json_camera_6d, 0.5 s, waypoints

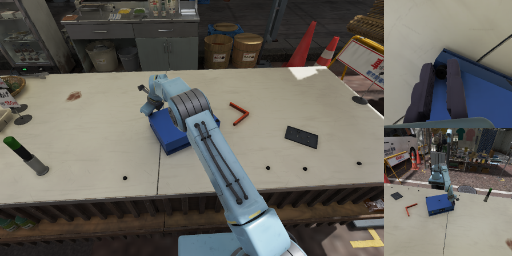R -206 -83 919, -36 50 79, 45 -65 62, 16. Base. Camera 705, 0 -70 -72
{"arm": {"position": [-0.206, -0.083, 0.919], "rotation": [-0.818, -0.575, -0.015, 0.445, -0.649, 0.617], "gripper": 0.016}, "base": [0.000, 0.000, 0.000]}

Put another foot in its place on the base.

{"arm": {"position": [-0.206, -0.083, 0.919], "rotation": [-0.818, -0.575, -0.015, 0.445, -0.649, 0.617], "gripper": 0.031}, "base": [0.000, 0.000, 0.000]}
